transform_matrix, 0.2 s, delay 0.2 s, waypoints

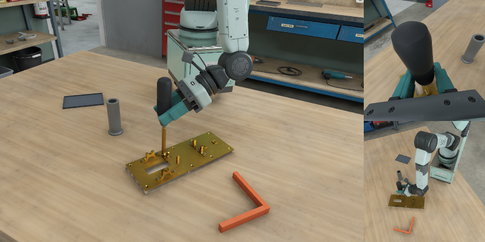R 251 385 153, 85 0 -53, 1 -100 1, 41. Camera 400 960 506, -28 -80 -53, -95 31 4
matrix: 0.530 0.008 0.848 0.251 0.017 -1.000 -0.001 0.385 0.848 0.015 -0.530 0.153; gripper: 0.041

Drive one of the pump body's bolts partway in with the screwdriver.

matrix: 0.537 0.014 0.843 0.251 0.019 -1.000 0.005 0.385 0.843 0.013 -0.537 0.153; gripper: 0.001
